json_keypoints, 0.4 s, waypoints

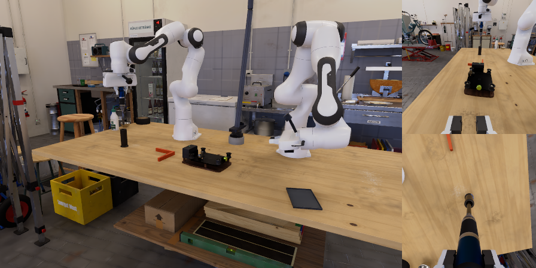R 399 -574 1090, 1 2 -100, 97 -26 0, 30. L 456 324 937, 9 -98 -15, -100 -9 0, 16. Camera 1516 540 1229, -86 -45 -25, -47 88 0
{"right": {"points": [398.2, -576.2, 1210.1, 374.9, -567.6, 1090.1, 423.0, -580.4, 1090.1]}, "left": {"points": [445.7, 441.8, 954.9, 438.0, 322.1, 936.8, 474.2, 325.3, 936.7]}}

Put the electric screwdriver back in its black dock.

{"right": {"points": [398.3, -579.6, 1197.7, 389.1, -575.7, 1077.7, 408.5, -580.9, 1077.7]}, "left": {"points": [445.8, 441.8, 954.9, 438.1, 322.0, 936.8, 474.3, 325.2, 936.8]}}
